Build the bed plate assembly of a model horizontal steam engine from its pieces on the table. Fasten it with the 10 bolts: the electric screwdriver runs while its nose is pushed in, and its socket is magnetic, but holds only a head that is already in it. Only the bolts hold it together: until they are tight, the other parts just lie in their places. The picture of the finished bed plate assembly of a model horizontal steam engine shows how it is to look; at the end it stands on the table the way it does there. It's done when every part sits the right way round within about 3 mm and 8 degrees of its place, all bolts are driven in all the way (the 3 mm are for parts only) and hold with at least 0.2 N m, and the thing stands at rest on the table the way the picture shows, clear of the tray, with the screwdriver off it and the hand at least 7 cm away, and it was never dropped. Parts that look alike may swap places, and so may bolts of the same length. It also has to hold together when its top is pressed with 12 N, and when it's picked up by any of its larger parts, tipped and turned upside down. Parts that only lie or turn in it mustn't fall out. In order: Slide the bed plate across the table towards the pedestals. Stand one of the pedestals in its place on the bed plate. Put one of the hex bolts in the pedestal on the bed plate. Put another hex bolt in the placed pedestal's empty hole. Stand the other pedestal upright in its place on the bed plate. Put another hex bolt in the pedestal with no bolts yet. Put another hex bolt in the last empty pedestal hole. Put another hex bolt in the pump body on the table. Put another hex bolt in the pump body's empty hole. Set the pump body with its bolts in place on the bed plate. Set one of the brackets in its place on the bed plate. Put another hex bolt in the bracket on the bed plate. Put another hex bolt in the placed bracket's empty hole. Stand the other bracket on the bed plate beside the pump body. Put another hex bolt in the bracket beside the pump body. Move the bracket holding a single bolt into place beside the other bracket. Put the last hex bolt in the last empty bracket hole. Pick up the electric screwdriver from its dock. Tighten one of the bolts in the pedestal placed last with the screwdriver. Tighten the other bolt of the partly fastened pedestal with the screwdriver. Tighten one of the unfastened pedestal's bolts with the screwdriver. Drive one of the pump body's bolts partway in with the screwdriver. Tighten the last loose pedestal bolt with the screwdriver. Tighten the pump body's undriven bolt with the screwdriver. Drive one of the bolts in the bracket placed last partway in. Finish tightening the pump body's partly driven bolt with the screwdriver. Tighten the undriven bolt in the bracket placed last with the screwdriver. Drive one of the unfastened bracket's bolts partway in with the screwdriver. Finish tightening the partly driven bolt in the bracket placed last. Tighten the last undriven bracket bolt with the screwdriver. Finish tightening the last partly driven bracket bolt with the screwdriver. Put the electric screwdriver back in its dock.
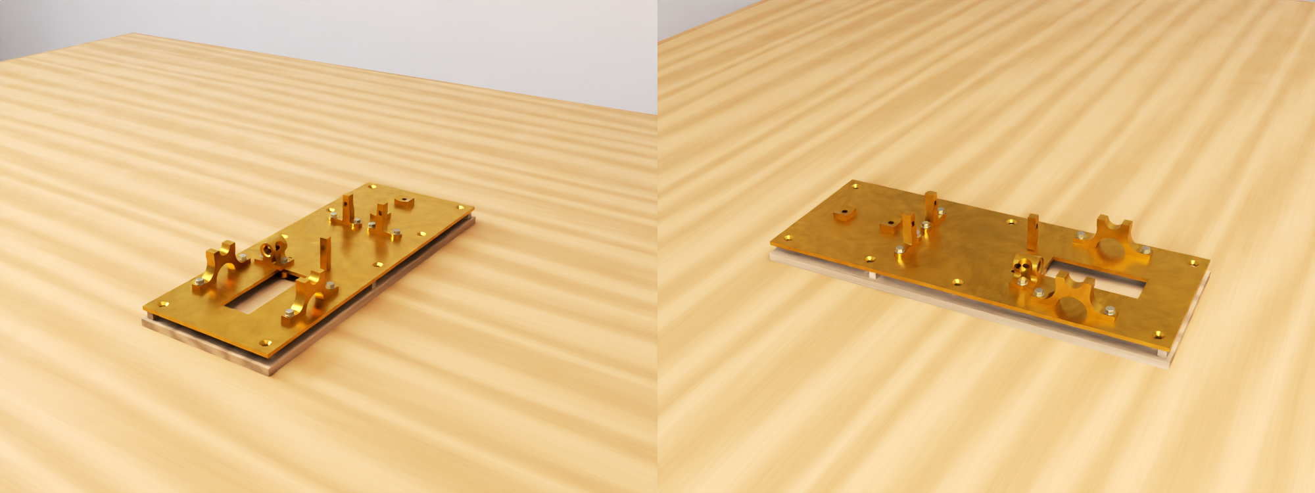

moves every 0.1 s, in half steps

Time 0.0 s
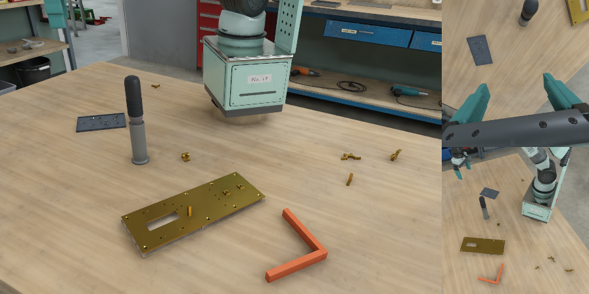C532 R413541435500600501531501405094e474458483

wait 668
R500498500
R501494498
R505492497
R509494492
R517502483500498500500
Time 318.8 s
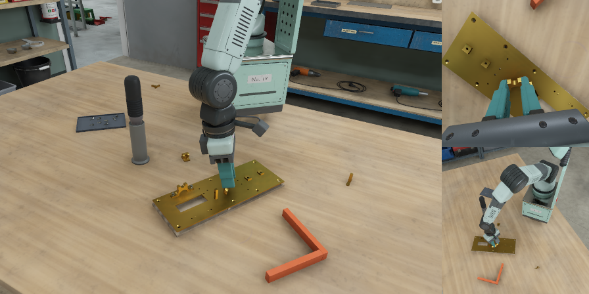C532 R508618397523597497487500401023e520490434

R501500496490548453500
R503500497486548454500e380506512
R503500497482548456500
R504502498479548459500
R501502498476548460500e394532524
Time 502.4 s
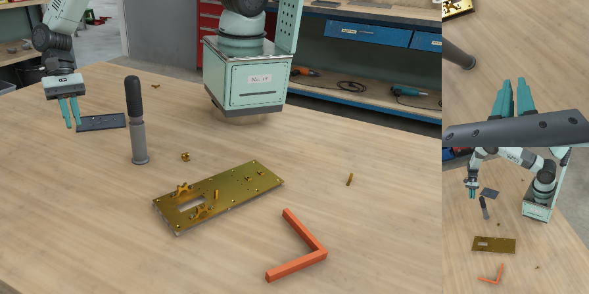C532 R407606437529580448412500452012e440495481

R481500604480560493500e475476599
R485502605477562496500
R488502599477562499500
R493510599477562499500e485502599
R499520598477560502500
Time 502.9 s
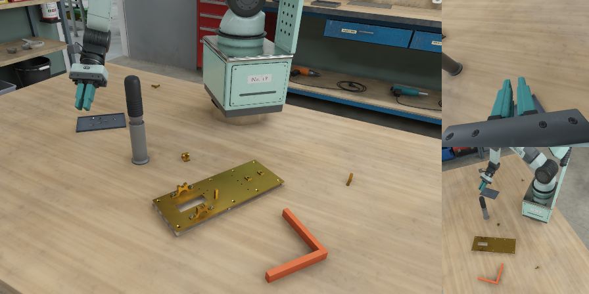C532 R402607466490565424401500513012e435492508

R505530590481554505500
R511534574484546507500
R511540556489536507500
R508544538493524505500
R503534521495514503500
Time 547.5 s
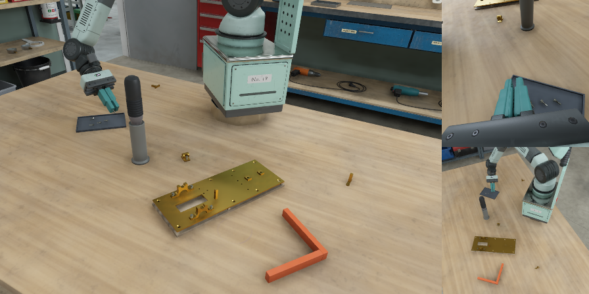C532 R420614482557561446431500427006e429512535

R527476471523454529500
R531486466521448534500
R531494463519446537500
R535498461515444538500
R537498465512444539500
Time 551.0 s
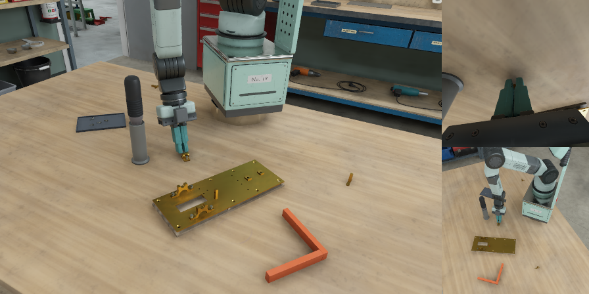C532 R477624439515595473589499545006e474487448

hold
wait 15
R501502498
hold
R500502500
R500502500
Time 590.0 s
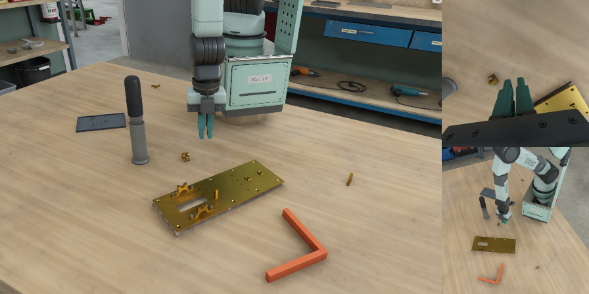C532 R492611439500600500599500513010e494472450

R500496500
R500492500
R497486497503498500500
R490482494507494501518
R481488492510488503500
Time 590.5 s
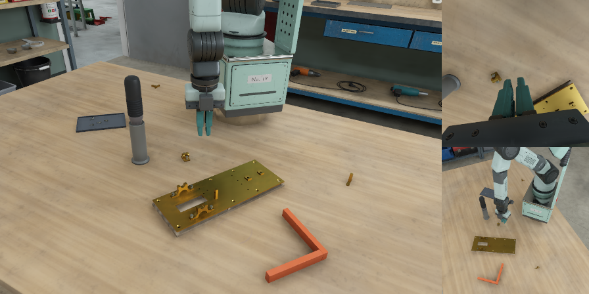C532 R491609438500600502599500515010e492470453

R475500489513482503500
R474516491515478504500
R472528490516476506500
R471536488518476507500
R471542488518476507500
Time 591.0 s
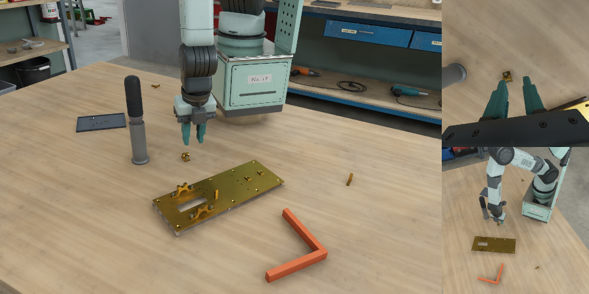C532 R483614435492598517593501536028e487477449

R480532493512484505500
hold
R498502499
hold
hold
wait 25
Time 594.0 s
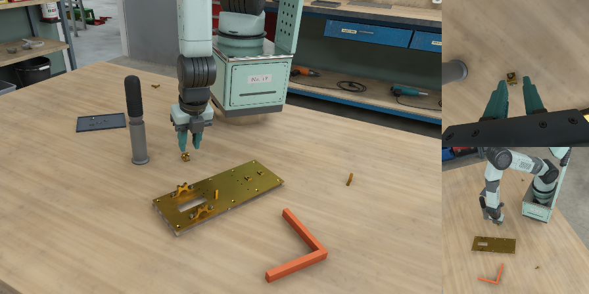C532 R482617434490597520591501541028e487482445

R497508500502496501500
R491524498505492504500
R490532497505492504500
R493528496503496503500
R497522497
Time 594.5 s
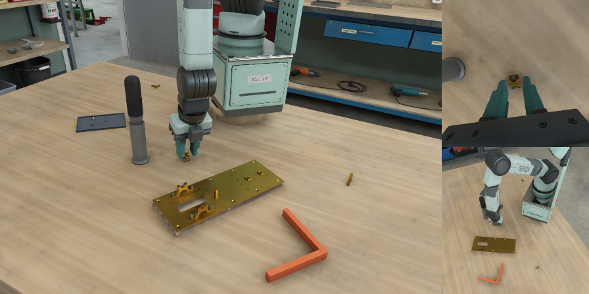C532 R480623434487597522589501545028e488487441

R498516499
R500510500
R500508500
hold
hold
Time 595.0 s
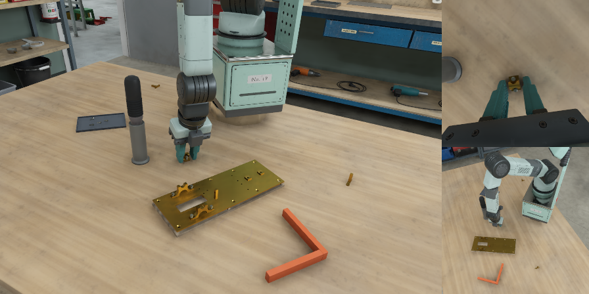C532 R480626434487597522589502545028e488490439

R500500500
hold
hold
hold
hold
hold
hold
hold
hold
hold
hold
hold
hold
hold
hold
hold
hold
hold
hold
hold
hold
hold
hold
hold
hold
hold
R500500500500498500472
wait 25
R501496498
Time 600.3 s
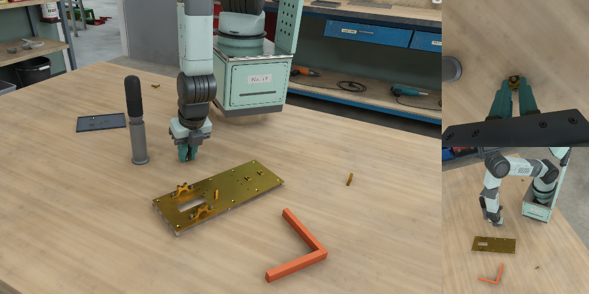C532 R480626434487597522589502546017e488490439

R501488496
R502478486
R505468473501498498500
R510464454501494498500
R517462433500492500500
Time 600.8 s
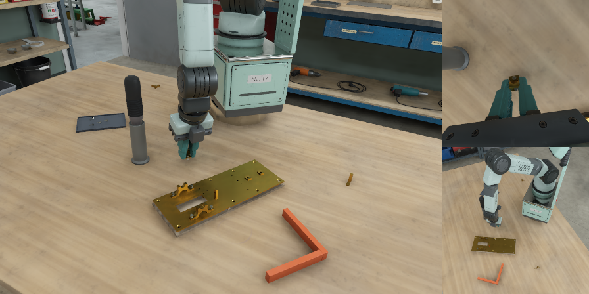C532 R481619428487597522588501548017e487486442

R524466416500492500500
R531474403501490498500
R534488403501490498500
R534500409500490500500
R529508428500492500500
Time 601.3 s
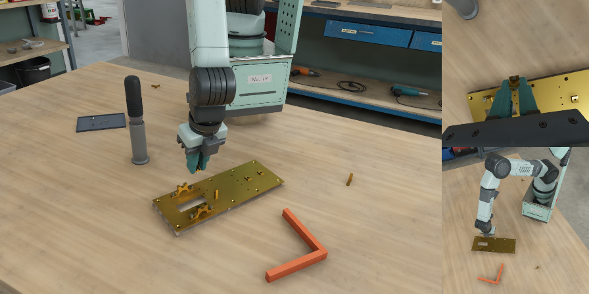C532 R488614406486596522584500554017e491491438

R521512444498494499500
R513514466498496499500
R506514484
R504514493
R501516498
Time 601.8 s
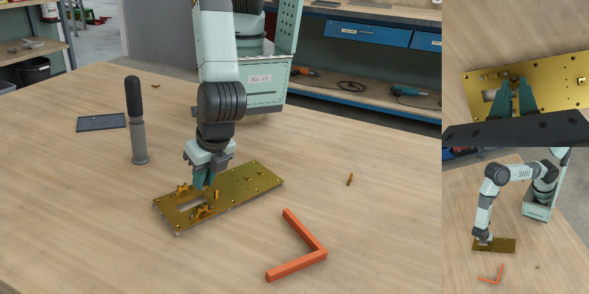C532 R492617395485597521582500558017e493498434

R500514500
R500508500
hold
hold
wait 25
R500502503
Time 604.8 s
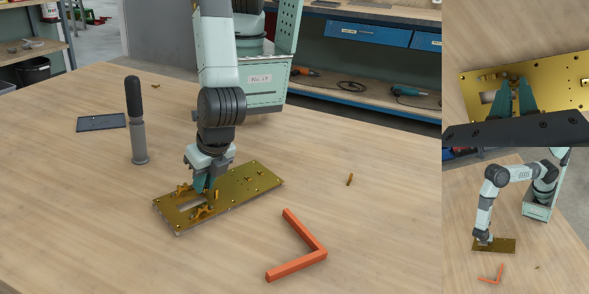C532 R492619395485597521582500558017e493499433

hold
R500504500
R500504500
R500504500
R500504500
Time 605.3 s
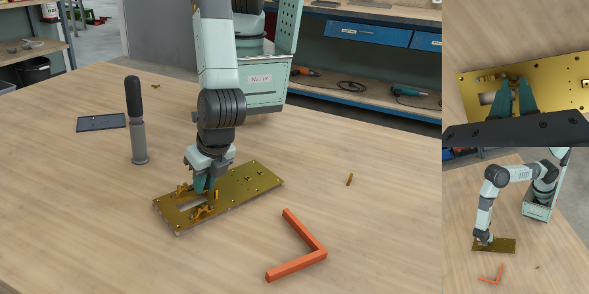C532 R492620395485597521582500558017e493500433

R500506500
hold
R500504500
R500504500
R500504500
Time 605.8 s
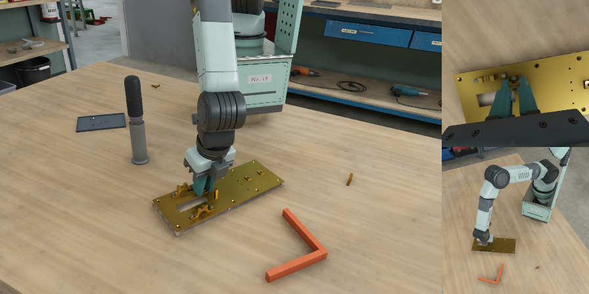C532 R492622395485597521582500558017e493501433

R500504500
R500502500
hold
hold
hold
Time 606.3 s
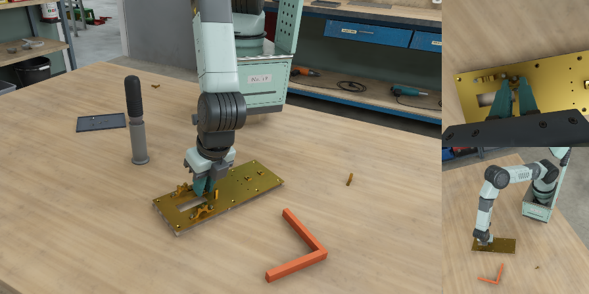C532 R492622395485597521582500558017e493501433

hold
hold
hold
hold
hold
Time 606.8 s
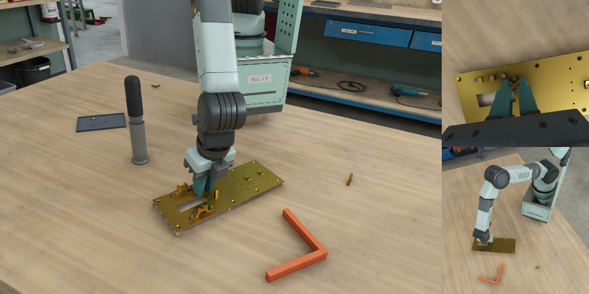C532 R492622395485597521582500558017e493501433

hold
hold
hold
hold
hold
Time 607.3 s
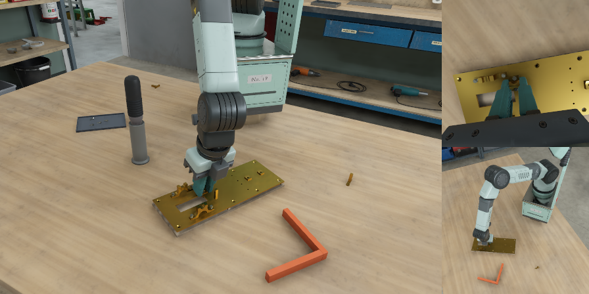C532 R492622395485597521582500558017e493501433

hold
hold
hold
hold
hold
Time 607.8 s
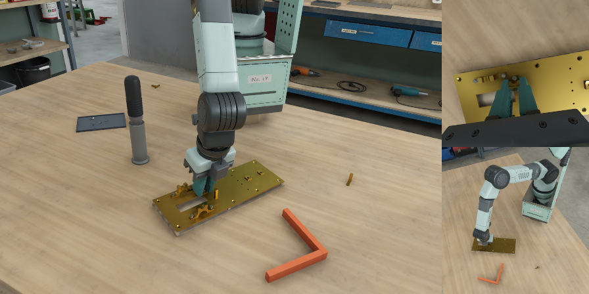C532 R492622395485597521582500558017e493501433

hold
hold
hold
hold
hold
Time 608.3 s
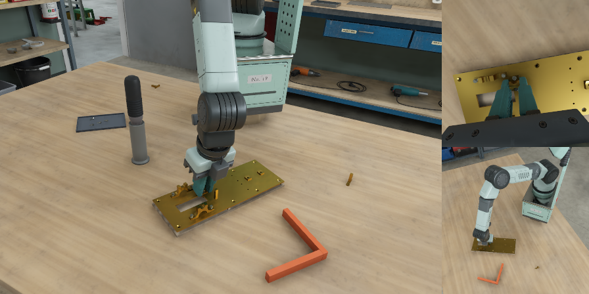C532 R492622395485597521582500558017e493501433

R500502500500500500515
R500502500500500500506
hold
hold
hold
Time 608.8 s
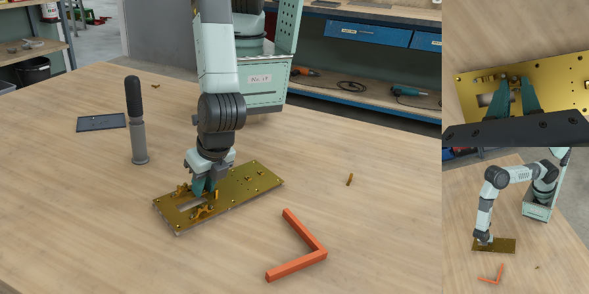C532 R492622395485597521582500558023e493501433

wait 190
R500498500
R500490500
R503480500
R510466501500498500500
R523458501498496499500
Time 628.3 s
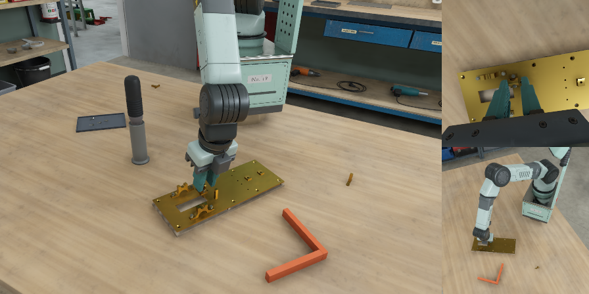C532 R493618396485597521581500558023e493498434

R538450501497494497500
R556450502497494497495
R576454506495492496500
R592464512495490496500
R602476512494488495500
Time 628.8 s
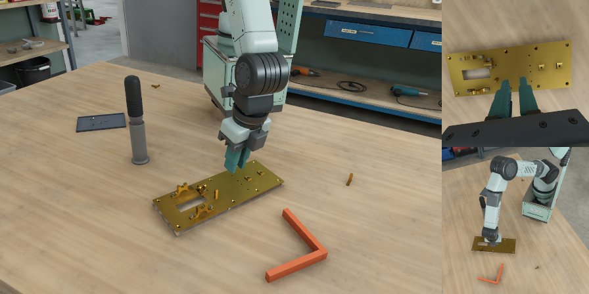C532 R513605397487598516576500564018e501487438

R615486512494488495500
R613494514494488495500
R612498518495488493500
R611500523494486492500
R611502523494486492500
